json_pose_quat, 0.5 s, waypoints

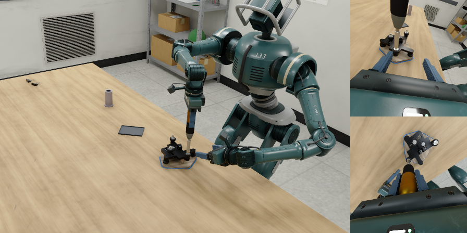R 506 76 215, 0 0 -100, -50 -86 0, 34. L 462 141 98, 0 -93 -37, -100 0 0, 80. Base. Camera 1401 1041 948, -57 -67 -48, -78 62 6
{"right": {"position": [0.506, 0.076, 0.215], "rotation": [0.001, -0.965, 0.260, -0.001], "gripper": 0.034}, "left": {"position": [0.462, 0.141, 0.098], "rotation": [0.396, 0.587, -0.585, 0.396], "gripper": 0.080}, "base": [0.000, 0.000, 0.000]}

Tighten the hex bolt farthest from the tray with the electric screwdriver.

{"right": {"position": [0.505, 0.075, 0.208], "rotation": [0.001, -0.965, 0.261, -0.001], "gripper": 0.001}, "left": {"position": [0.463, 0.140, 0.098]}}
